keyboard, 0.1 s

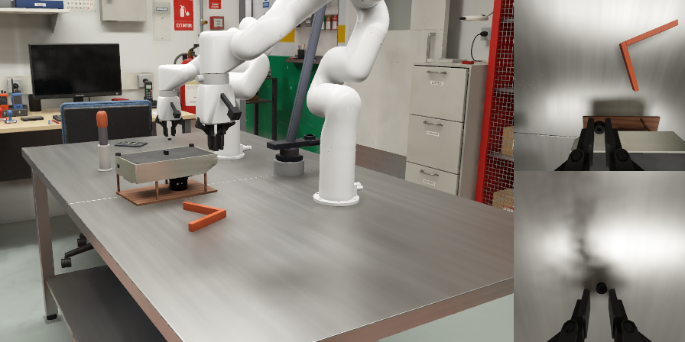R -382 398 2402, 0 100 0, -87 0 -50, 25. L -109 267 1455, 0 100 0, -82 0 -58, 14. Camera 439, 0 23 97, 100 0 0

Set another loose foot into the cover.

L> a4 f2 w22 e1 x8
